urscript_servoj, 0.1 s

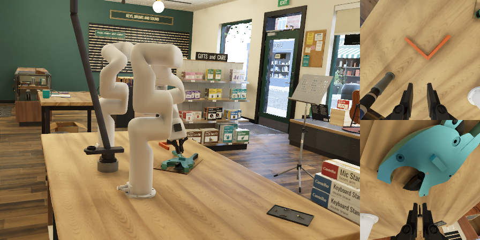R joints -89 1 141 138 -24 61 -20, 330 -104 873, 11 -42 -90, 99 -2 14, 8. L joints -80 -30 59 135 28 64 98, 431 431 963, 0 0 -100, -69 -72 0, 26. Camera -349 -1552 1293, 42 89 -17, 91 -41 6
servoj([-1.5548, 0.0173, 2.4535, 2.4107, -0.4206, 1.0607, -0.3489]) # right
rq_move(231) # right
servoj([-1.4026, -0.5248, 1.0252, 2.3590, 0.4944, 1.1238, 1.7021]) # left
rq_move(180) # left

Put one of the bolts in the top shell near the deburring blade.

servoj([-1.4875, -0.0228, 2.4664, 2.3604, -0.3489, 1.0292, -0.5762]) # right
rq_move(238) # right
